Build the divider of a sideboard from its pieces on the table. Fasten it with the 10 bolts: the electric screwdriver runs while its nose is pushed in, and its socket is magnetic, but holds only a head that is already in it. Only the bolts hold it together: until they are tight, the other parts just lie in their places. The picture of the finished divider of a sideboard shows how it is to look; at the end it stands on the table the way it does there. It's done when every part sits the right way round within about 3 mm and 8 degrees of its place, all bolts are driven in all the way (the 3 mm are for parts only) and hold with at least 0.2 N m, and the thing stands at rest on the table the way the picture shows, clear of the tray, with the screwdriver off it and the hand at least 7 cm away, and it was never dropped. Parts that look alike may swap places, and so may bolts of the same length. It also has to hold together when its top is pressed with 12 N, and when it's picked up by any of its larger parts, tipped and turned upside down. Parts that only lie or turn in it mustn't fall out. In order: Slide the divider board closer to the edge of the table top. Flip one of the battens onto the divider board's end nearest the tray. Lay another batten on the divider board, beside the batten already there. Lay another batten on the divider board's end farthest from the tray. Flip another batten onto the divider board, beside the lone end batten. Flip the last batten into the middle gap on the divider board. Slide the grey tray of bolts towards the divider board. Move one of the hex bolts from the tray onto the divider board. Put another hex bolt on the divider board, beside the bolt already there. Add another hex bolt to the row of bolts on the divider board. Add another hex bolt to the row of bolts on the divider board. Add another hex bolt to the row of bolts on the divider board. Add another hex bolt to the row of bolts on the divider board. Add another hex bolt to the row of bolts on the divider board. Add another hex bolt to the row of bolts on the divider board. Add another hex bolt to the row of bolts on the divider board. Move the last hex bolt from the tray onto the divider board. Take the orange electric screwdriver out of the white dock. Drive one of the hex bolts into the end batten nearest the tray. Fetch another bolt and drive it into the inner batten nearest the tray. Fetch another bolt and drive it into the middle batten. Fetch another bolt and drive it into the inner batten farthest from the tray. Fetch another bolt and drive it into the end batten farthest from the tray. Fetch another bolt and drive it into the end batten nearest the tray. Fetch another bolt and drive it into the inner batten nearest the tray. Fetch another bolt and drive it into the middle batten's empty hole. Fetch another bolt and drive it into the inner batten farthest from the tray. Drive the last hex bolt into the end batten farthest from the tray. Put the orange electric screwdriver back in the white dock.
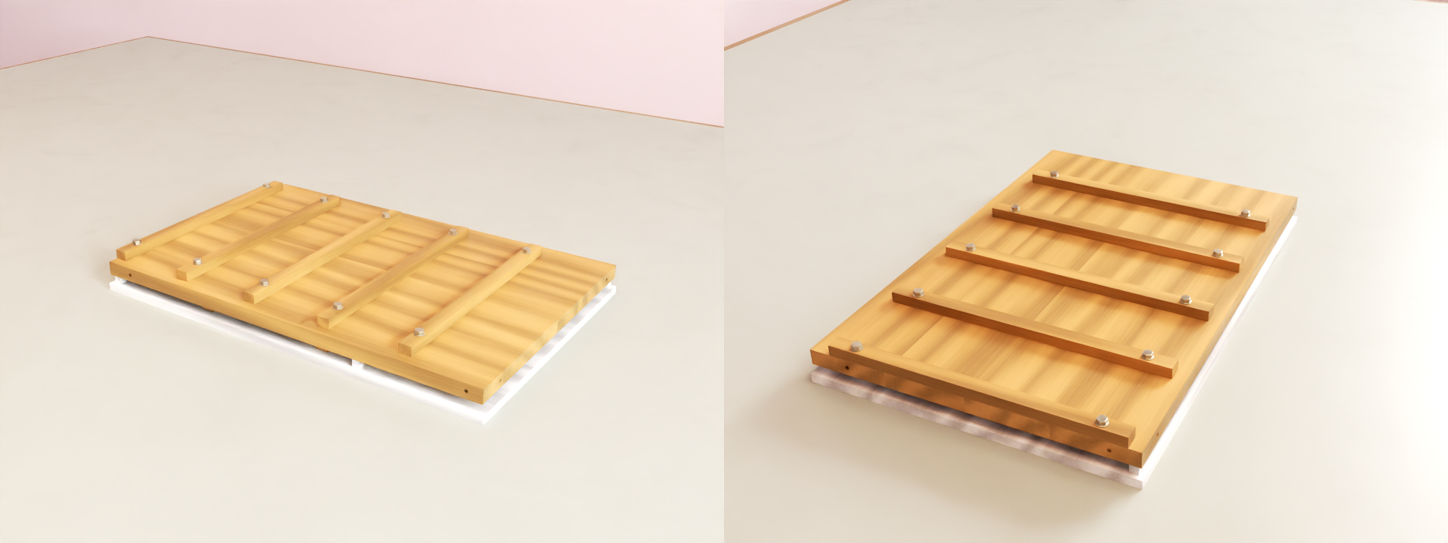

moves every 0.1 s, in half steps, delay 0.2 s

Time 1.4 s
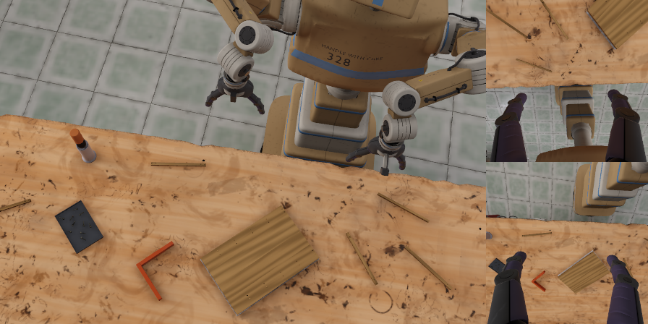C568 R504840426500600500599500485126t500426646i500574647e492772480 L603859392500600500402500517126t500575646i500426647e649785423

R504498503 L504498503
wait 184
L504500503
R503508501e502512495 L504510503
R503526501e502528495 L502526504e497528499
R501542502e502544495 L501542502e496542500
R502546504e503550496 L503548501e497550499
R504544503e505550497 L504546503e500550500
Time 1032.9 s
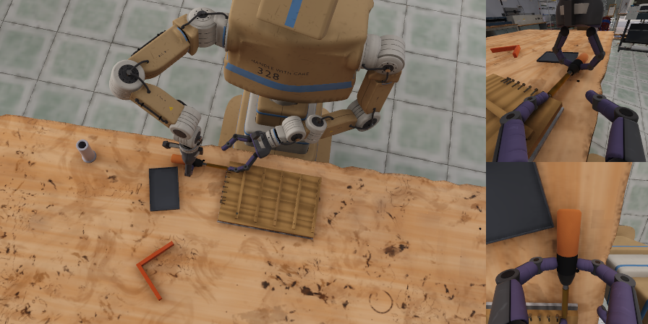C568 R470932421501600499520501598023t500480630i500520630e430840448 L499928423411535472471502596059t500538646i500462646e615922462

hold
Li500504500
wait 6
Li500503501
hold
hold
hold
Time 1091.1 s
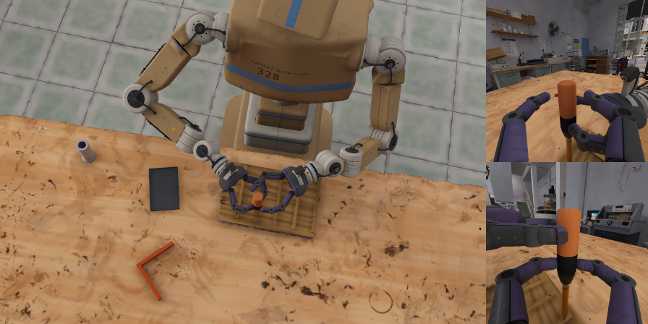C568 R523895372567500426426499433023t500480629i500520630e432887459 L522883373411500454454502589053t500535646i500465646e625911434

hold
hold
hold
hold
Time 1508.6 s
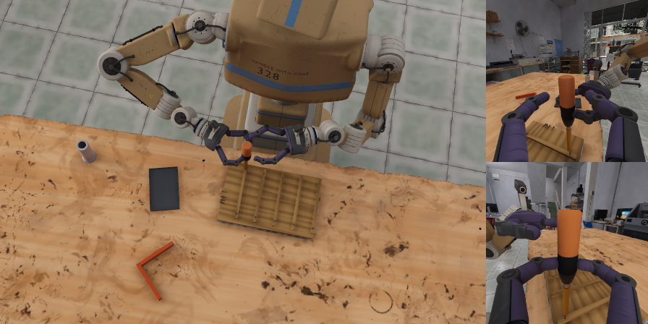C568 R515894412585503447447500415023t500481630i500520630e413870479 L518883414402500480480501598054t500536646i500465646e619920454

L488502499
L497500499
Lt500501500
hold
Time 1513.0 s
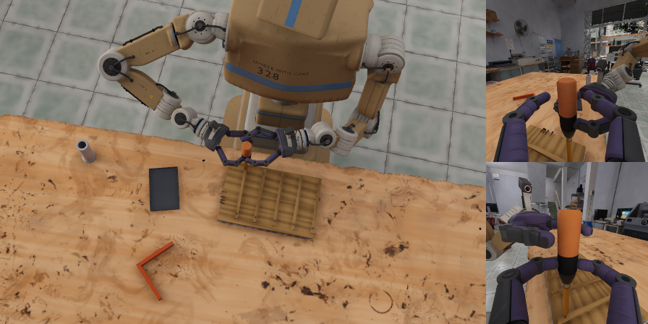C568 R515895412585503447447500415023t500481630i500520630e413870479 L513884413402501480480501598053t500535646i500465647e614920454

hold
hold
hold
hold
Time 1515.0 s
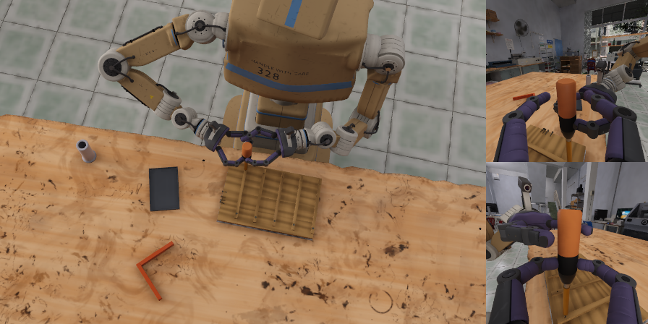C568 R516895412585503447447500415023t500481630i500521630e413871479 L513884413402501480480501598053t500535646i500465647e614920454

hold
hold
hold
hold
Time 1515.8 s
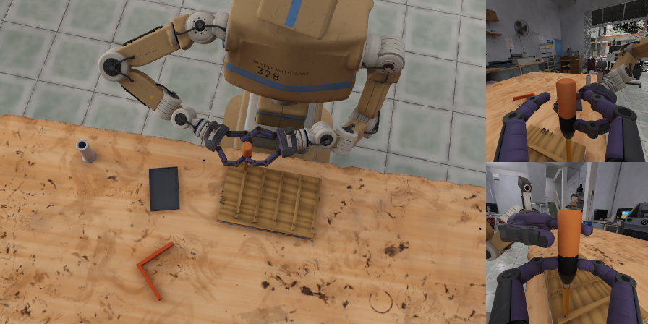C568 R516895412585503447447500415023t500481630i500521630e413871479 L513884413402501480480501598053t500535646i500465647e614920454

hold
hold
hold
hold
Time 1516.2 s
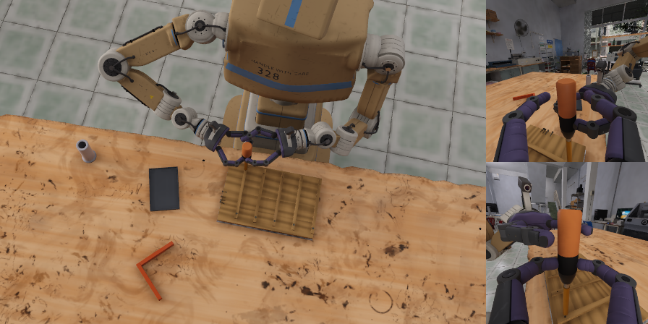C568 R516895412585503447447500415023t500481630i500521630e413871479 L513884413402501480480501598053t500535646i500465647e614920454

hold
hold
hold
hold
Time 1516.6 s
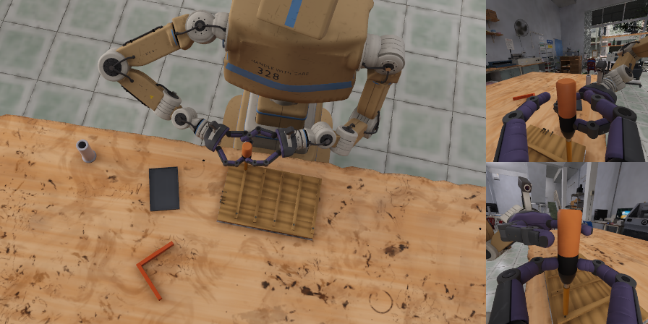C568 R516895412585503447447500415023t500481630i500521630e413871479 L513884413402501480480501598053t500535646i500465647e614920454

R501498502
R501494502
R501490502
hold
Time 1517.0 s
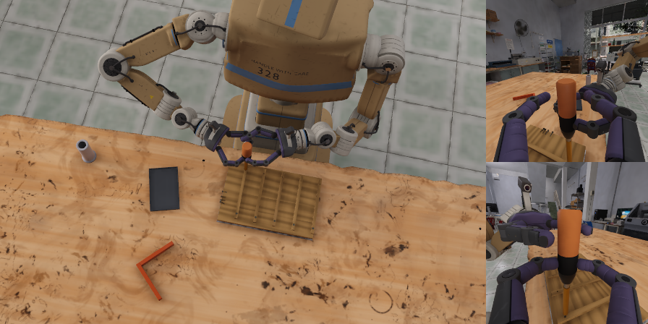C568 R515895412585503447447500415023t500481630i500521630e413871479 L513884413402501480480501598053t500535646i500465647e614920454

hold
hold
hold
R504498503
hold
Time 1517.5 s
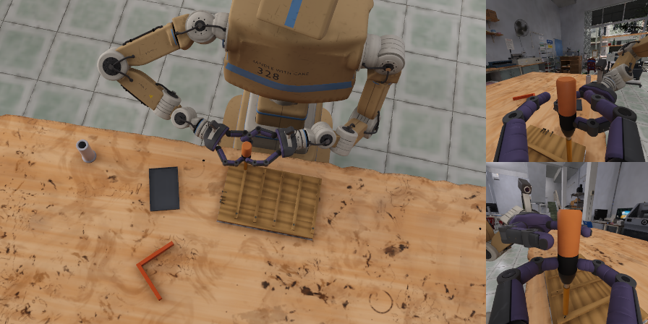C568 R515894412585503447447500415023t500481630i500521630e413870479 L513884413402501480480501598053t500535646i500465647e614920454

R503500501
hold
R503500501
hold
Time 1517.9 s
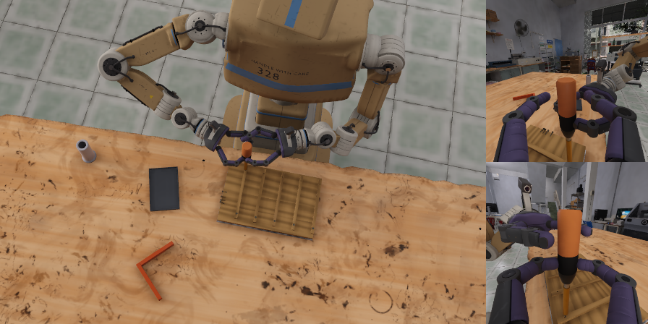C568 R515895412585503447447500415023t500481630i500521630e413870479 L513884413402501480480501598053t500535646i500465647e614920454

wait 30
Rt500517490
hold
hold
hold
hold
hold
R501494502
R499492503
hold
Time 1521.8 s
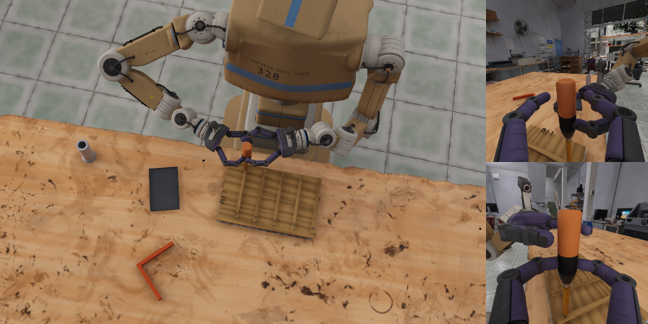C568 R515895412585503447447500415023t500481630i500521630e413871479 L513884413402501480480501598053t500535646i500465647e614920454

R502494504
hold
R504496503
hold
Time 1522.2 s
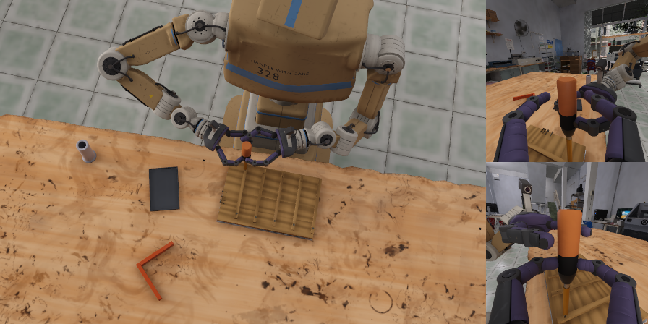C568 R515895412585503447447500415023t500481630i500521630e413870479 L513884413402501480480501598053t500535646i500465647e614920454

R504498500
hold
R504500503
hold
hold
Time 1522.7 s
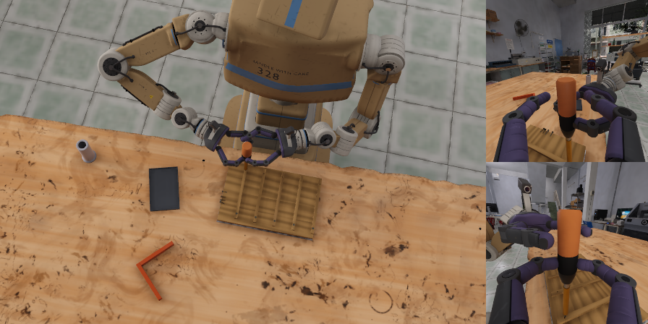C568 R515895412585503447447500415023t500481630i500521630e413870479 L513884413402501480480501598053t500535646i500465647e614920454

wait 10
R502500504
hold
R503498501
hold
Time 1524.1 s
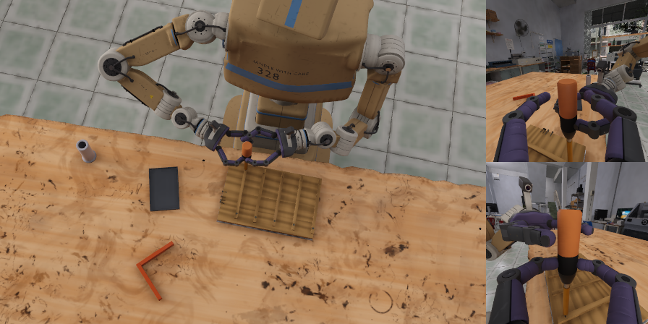C568 R515895413585503447447500415023t500481630i500521630e413871479 L513884413402501480480501598053t500535646i500465647e614920454

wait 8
Lt500498500i500503500
R501500502 L504500503t500494499i500510498
R501502502 L504504503t500487497i500520495
R504502503 L503508501t500478494i500531490
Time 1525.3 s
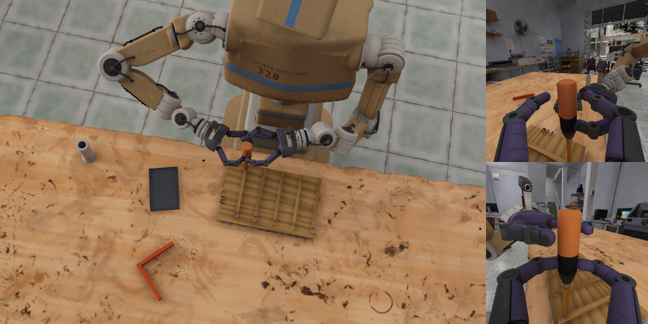C568 R516896413585503447447500415023t500481630i500521630e413871479 L513884413402501480480501598051t500534646i500466647e614920454

R504500503 L503508501t500502501i500495501
R503500501 L504506503t500509503i500487504
Lt500510503i500484504
Lt500505501i500492502
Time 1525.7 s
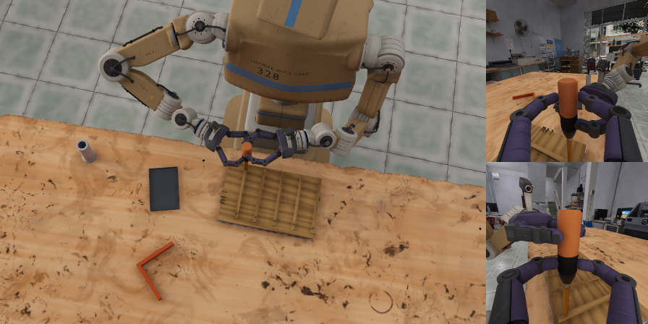C568 R516897413585503447447500415023t500481630i500521630e414871479 L513886413402500480480501598030t500525644i500479644e615921455

Lt500501500i500499500
hold
Lt500499500
hold
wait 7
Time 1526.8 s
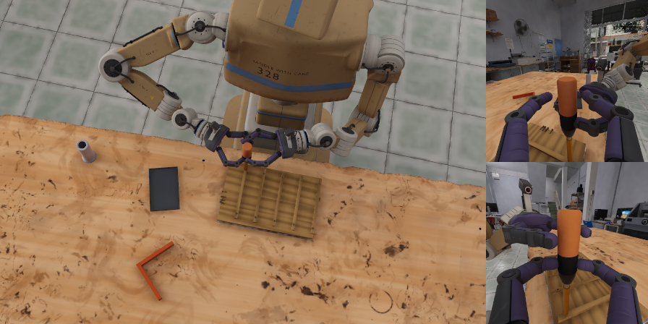C568 R516897413585503447447500415023t500481630i500521630e414872479 L513887413402501480480501598046t500532646i500469647e615921456

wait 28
Lt500496500i500504500
Lt500493499i500509498
L504498504t500486496i500520494
Lt500480493i500529489
Lt500478492i500531487
Rt500518489 Lt500480493
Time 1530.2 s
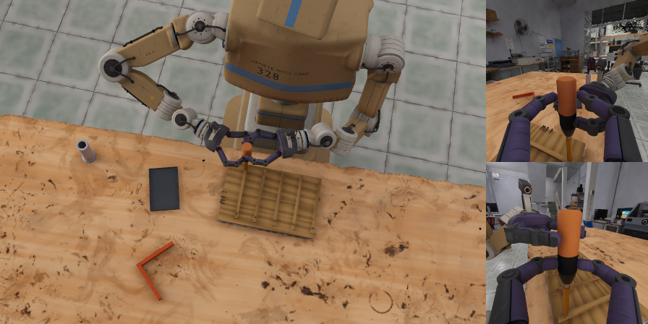C568 R516897413585503447447500415023t500481630i500520630e414872479 L514887413402501480480501598026t500522644i500479644e615921456

Li500529488
Lt500480492i500529487
hold
Li500530486
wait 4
Lt500479491i500532484
R501498502 Lt500476489i500535481
R501500502 L504500503t500475489i500537481
R501502502
R501502502 L504500503
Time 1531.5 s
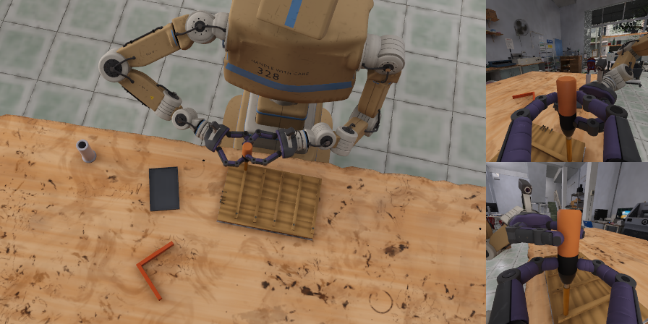C568 R516897413585503447447500415023t500481630i500520630e414872479 L514887413402501480480501598023t500520644i500480645e615921456

L504500503i500537480
R499502503 L504500503
hold
hold
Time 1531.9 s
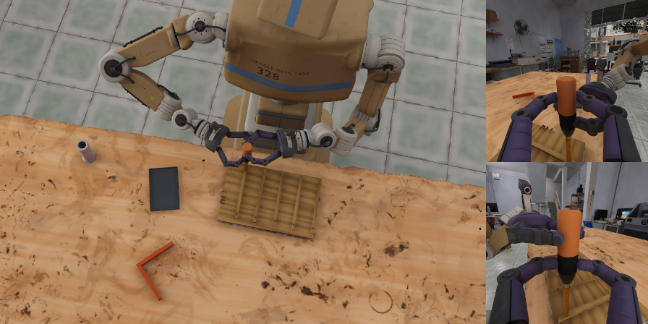C568 R516897413585502447447500415023t500481630i500520630e414872479 L514887413402500480480501598023t500520644i500480645e615921456

L503500501
R500502500
hold
R501502502
R501504502 L502500504
R503504501
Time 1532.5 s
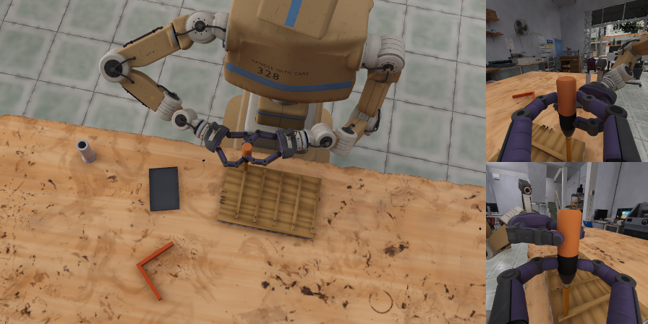C568 R516898413585502447447500415023t500481630i500520630e414872479 L514888413402500480480501598023t500520644i500480645e615921457

R503502501
hold
L504498503
R501502502
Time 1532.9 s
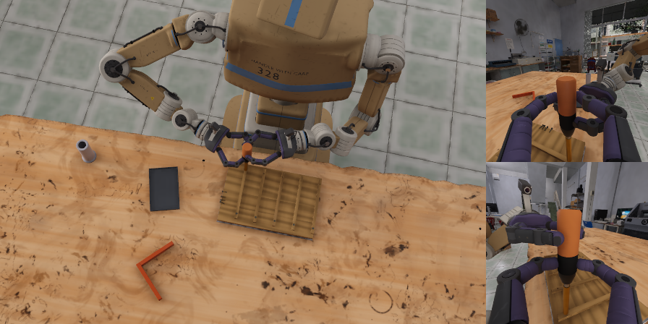C568 R516898413585502447447500415023t500481630i500520630e414872479 L514888413402500480480501598023t500520644i500480645e615921457

hold
R500502500 L503500501
hold
R501504502 L504498500
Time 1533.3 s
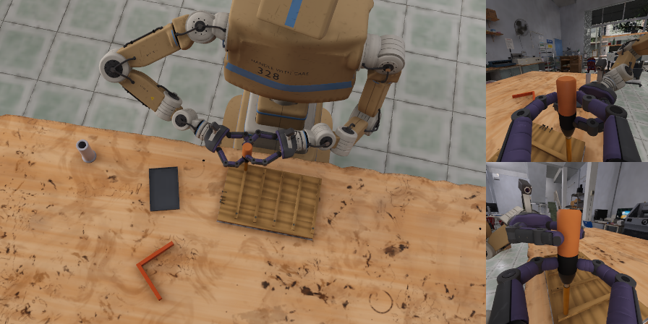C568 R516898413585502447447500415023t500481630i500520630e414872479 L514888413402501480480501598023t500520644i500480645e616921457

L504500500
hold
hold
R499502503 L504498503
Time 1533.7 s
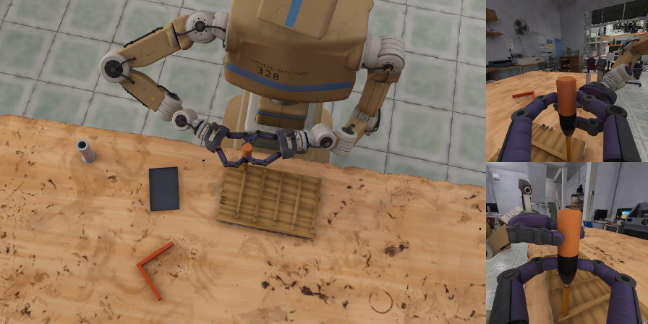C568 R516898413585502447447500415023t500481630i500520630e414872479 L514888413402500480480501598023t500520645i500480645e616921457

Ri500474484
R500502500 L502500504
hold
L504500503
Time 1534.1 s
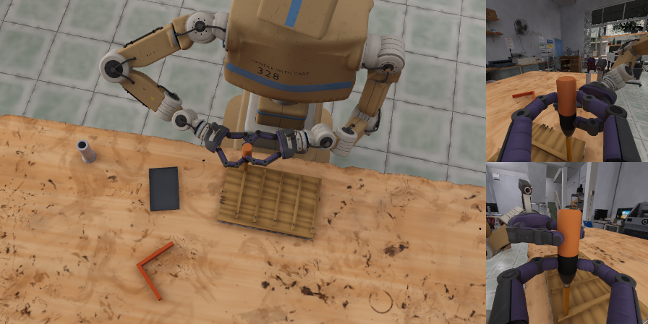C568 R516898413585502447447500415023t500481630i500520630e414872479 L514888413402501480480501598023t500520645i500480645e616921457

hold
R499502503 L504500503
hold
L502500504
